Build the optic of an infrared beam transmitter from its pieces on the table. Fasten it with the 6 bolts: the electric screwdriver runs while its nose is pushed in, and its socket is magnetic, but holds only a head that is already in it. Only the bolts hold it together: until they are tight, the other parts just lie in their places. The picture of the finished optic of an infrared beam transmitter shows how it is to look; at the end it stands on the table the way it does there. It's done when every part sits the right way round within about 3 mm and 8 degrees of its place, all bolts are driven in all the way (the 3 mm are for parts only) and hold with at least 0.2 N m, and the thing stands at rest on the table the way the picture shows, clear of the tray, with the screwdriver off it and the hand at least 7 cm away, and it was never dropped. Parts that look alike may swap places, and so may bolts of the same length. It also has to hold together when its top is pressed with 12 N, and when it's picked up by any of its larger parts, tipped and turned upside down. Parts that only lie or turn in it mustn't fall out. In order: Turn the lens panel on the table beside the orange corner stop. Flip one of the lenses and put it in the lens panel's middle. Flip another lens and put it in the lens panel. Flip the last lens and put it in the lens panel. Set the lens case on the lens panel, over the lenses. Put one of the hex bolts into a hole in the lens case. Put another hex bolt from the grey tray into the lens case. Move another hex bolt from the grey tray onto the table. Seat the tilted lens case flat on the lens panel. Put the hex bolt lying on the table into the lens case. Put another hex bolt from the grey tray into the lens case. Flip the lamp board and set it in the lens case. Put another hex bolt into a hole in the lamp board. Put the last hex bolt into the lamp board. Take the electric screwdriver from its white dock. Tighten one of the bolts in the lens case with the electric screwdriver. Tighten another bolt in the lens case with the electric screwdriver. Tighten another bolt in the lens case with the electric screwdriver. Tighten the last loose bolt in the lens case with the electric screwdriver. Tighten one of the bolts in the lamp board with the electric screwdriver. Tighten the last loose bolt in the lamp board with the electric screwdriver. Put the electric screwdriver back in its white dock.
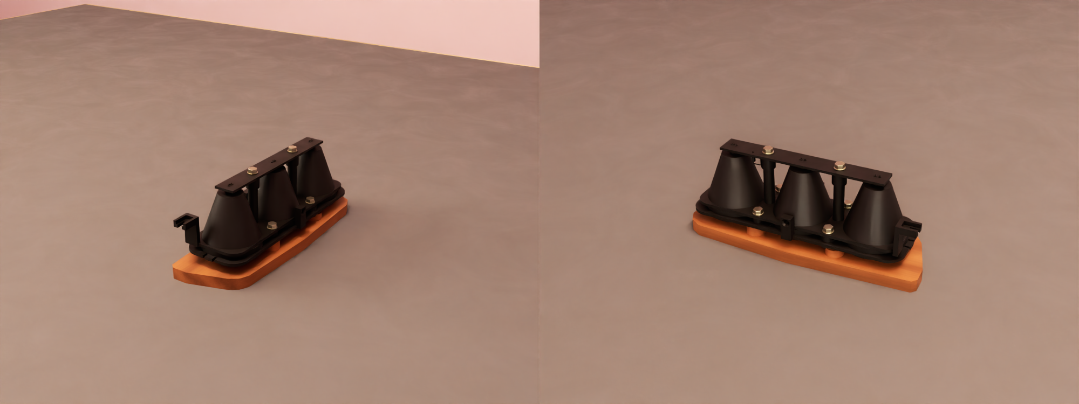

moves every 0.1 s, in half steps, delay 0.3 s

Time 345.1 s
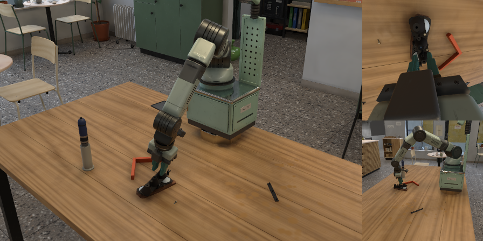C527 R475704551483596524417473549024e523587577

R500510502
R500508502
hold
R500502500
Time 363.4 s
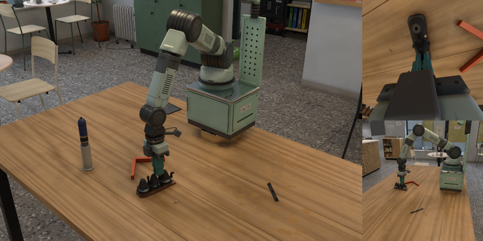C527 R475708553505600495440507580008e501580588

hold
hold
hold
hold
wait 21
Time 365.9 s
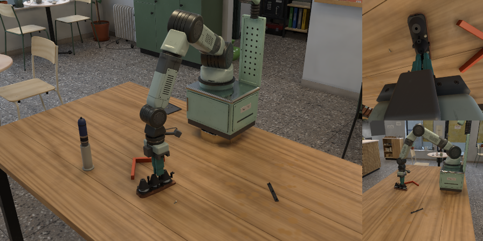C527 R475708553505600495440507580008e501580588

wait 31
R500502500
R500502500502500502500
R500504500
R500502500504500503500
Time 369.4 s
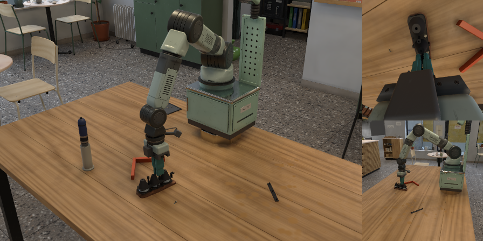C527 R475708553505600495440507580008e501580588

R502502498504500503500
R502502498505500505500
R500504498
R502502498504500503500
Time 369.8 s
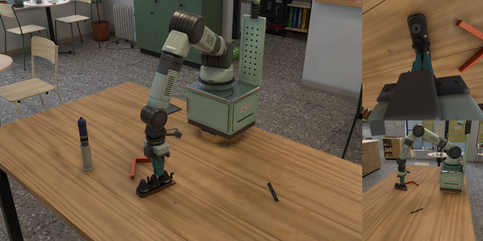C527 R475709553503600497440504580008e502581587

R502502500
hold
hold
hold
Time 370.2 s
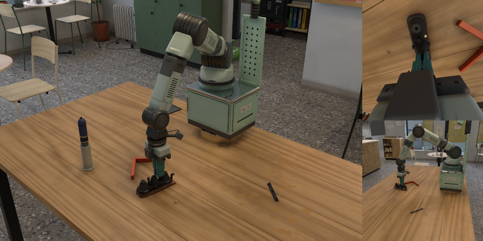C527 R475709553501600500440501580008e505582585

hold
hold
hold
hold
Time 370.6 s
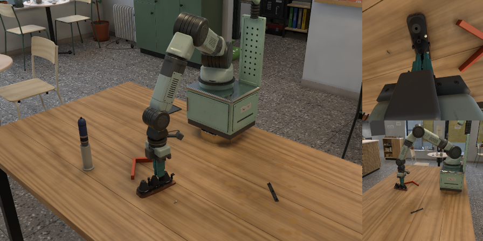C527 R475710553501600500440501580008e506582584

hold
hold
hold
hold
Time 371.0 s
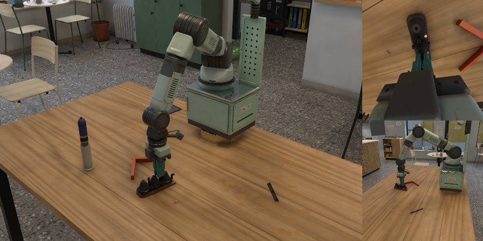C527 R475710553501600500440501580008e506582584

hold
hold
hold
hold
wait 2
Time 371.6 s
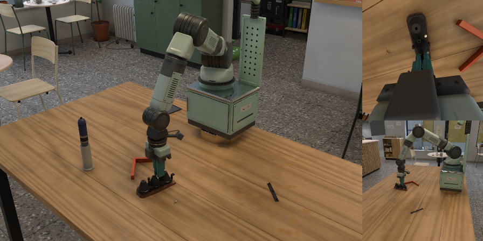C527 R475710553501600500440501580008e506582584

hold
hold
hold
hold
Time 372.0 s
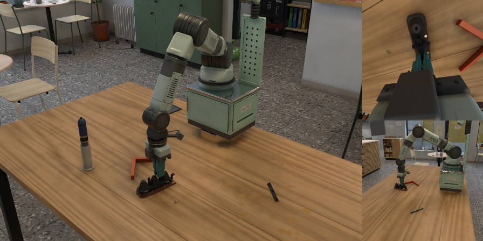C527 R475710553501600500440501580008e506582584

hold
hold
hold
hold
